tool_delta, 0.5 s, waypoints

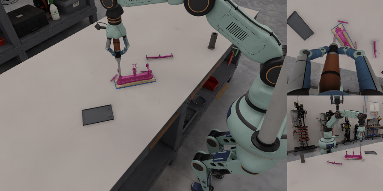R -124 604 864, 1 100 -2, 75 0 66, 22, tips 0 -25 145, 15 7 144, -15 7 144. Base. Camera 836, 0 73 69, 100 1 0

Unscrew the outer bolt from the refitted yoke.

R496500498502500586485t498530484i482486487m528474473
